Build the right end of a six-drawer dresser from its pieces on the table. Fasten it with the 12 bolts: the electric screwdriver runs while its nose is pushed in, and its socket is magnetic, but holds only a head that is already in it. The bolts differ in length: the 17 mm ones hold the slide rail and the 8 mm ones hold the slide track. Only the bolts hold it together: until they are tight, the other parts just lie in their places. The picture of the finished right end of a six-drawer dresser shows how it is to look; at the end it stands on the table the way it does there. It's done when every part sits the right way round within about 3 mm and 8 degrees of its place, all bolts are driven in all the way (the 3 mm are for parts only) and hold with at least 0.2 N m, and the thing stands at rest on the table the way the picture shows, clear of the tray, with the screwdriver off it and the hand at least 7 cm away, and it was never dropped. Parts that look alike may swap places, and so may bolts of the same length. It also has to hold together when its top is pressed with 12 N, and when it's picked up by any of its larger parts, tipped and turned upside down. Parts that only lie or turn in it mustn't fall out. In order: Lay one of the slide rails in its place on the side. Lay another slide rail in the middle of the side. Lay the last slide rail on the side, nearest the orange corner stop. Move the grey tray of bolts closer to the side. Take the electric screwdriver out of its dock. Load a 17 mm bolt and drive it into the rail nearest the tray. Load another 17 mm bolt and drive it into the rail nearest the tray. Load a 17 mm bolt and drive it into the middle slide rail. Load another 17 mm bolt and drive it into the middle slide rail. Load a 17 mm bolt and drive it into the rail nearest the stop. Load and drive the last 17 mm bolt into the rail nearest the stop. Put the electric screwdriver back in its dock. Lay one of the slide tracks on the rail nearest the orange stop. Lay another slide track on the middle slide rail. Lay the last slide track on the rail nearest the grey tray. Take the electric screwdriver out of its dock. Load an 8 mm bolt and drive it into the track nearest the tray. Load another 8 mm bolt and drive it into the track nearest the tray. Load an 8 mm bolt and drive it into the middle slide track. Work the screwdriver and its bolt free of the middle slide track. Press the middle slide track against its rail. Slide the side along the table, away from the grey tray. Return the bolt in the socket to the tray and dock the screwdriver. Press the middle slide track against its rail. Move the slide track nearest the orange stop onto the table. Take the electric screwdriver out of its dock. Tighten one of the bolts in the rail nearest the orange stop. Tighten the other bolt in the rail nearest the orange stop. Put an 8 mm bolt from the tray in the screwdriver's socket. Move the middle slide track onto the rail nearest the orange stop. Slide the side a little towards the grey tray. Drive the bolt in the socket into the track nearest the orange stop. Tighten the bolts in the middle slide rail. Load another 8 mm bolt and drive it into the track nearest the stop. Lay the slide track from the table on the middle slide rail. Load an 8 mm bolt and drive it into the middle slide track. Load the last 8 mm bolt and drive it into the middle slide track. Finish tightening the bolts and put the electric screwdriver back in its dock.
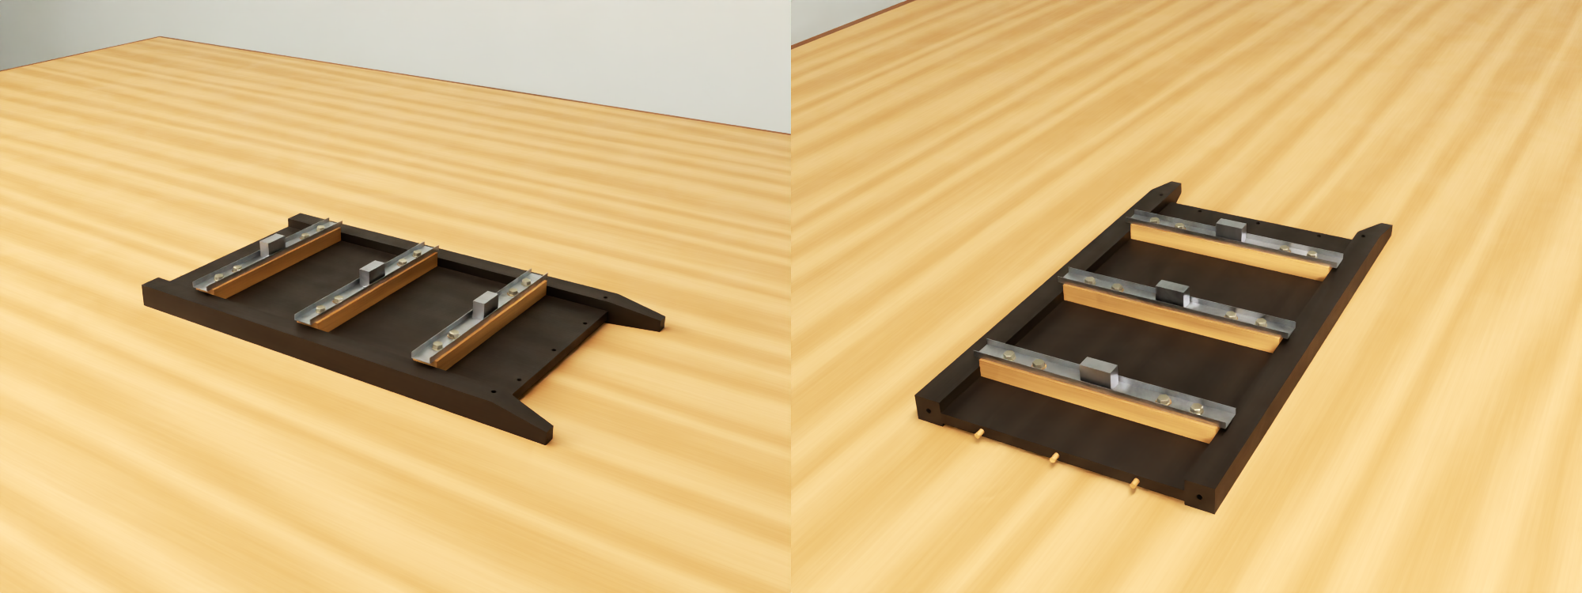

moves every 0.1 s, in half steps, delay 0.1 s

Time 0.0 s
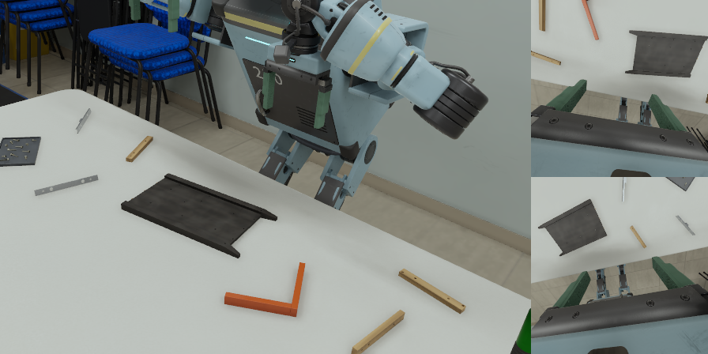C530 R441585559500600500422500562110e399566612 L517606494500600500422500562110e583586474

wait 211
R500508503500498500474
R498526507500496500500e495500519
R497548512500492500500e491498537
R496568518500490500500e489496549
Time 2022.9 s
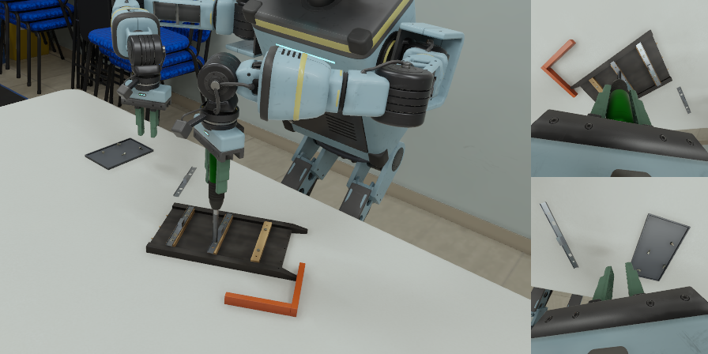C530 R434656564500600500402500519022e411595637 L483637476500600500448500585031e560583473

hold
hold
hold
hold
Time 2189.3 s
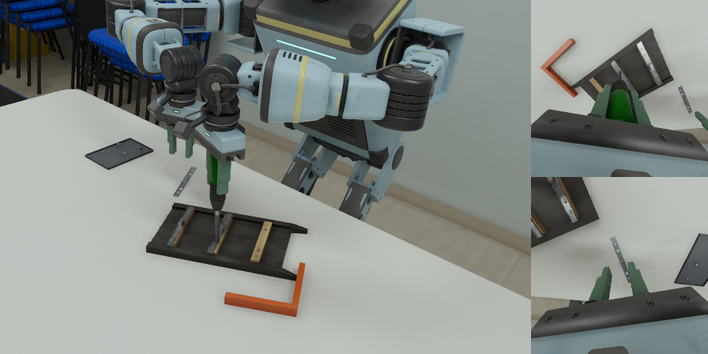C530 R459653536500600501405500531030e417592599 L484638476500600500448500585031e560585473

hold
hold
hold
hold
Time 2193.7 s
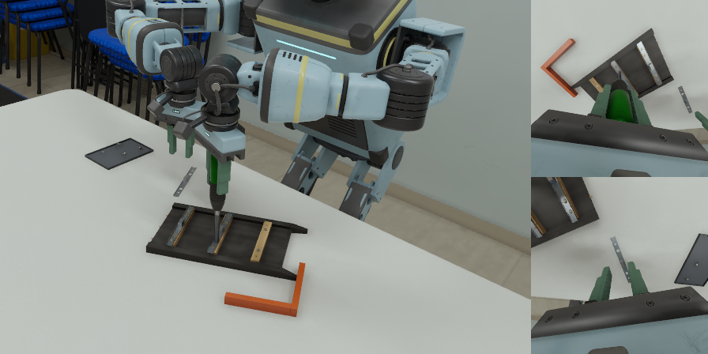C530 R459653536500600501405500531030e417592599 L484638476500600500448500585031e560585473

hold
hold
hold
hold
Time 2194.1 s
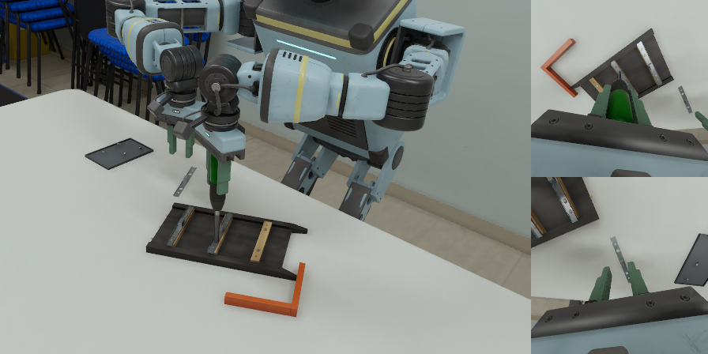C530 R459653536500600501405500531030e417592599 L484638476500600500448500585031e560585473

hold
hold
hold
hold
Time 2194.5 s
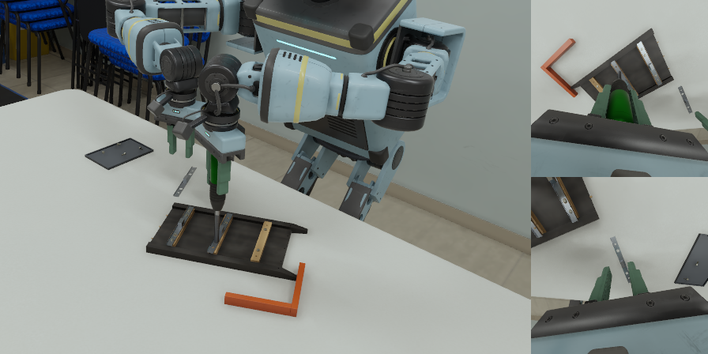C530 R459653536500600501405500531030e417592599 L484638476500600500448500585031e560585473

hold
hold
hold
hold
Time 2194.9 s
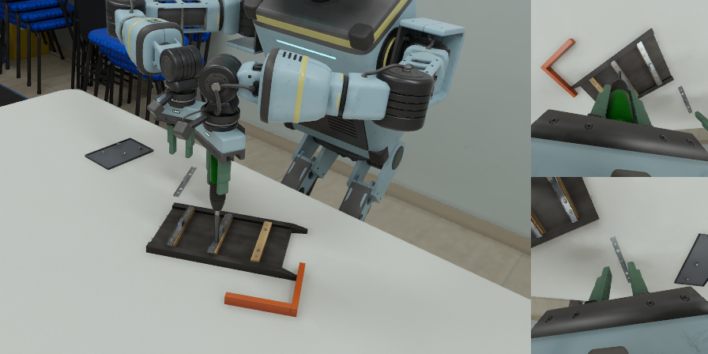C530 R459653536500600501405500531030e417592599 L484638476500600500448500585031e560585473

hold
hold
hold
hold
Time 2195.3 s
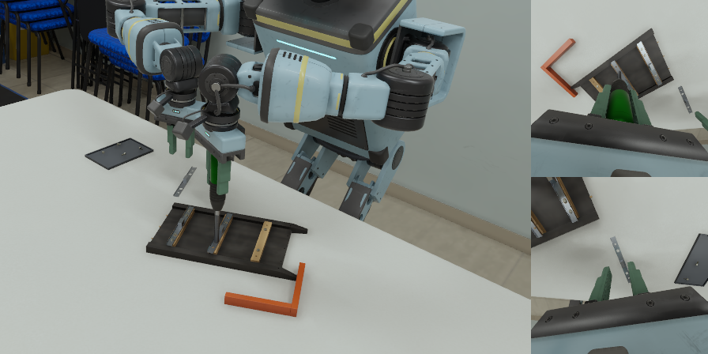C530 R459653536500600501405500531030e417592599 L484638476500600500448500585031e560585473

hold
hold
hold
hold
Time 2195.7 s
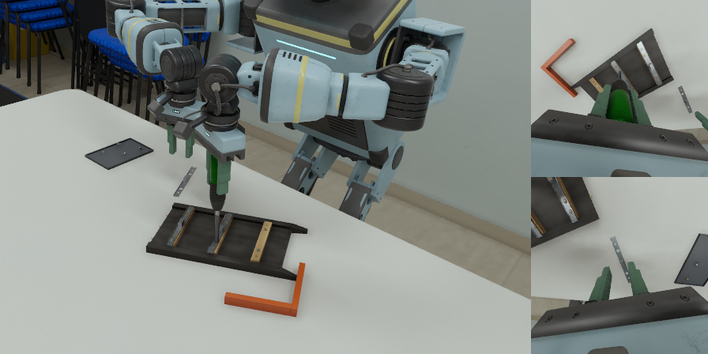C530 R459653536500600501405500531030e417592599 L484638476500600500448500585031e560585473

hold
hold
L499502498
hold
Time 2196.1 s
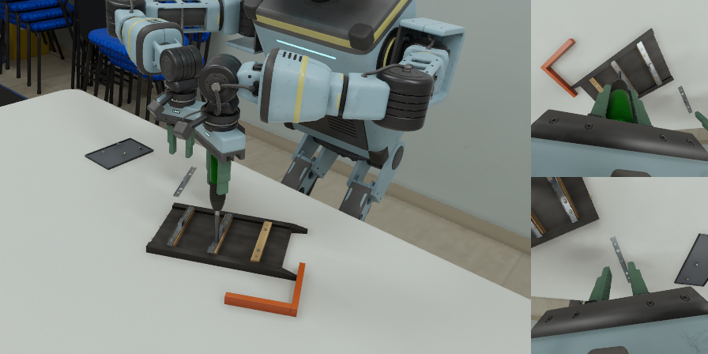C530 R459653536500600501405500531030e417592599 L484638476500600500448500585031e560585473

hold
hold
hold
hold
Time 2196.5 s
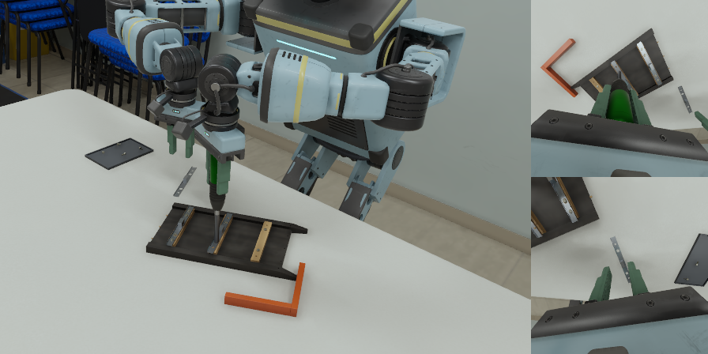C530 R459653536500600501405500531030e417592599 L484638476500600500448500585031e560585473

hold
hold
hold
hold
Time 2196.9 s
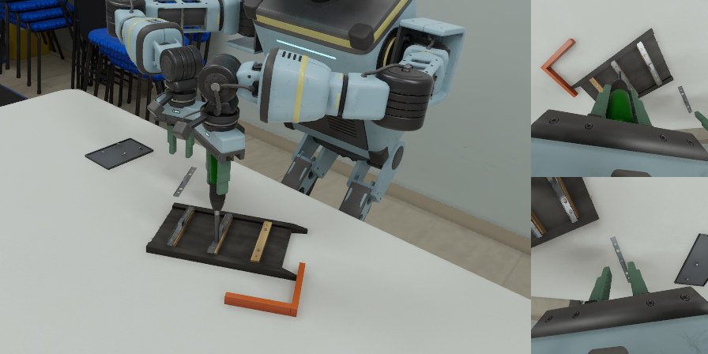C530 R459653536500600501405500531030e417592599 L484638476500600500448500586031e560585473

hold
hold
hold
hold
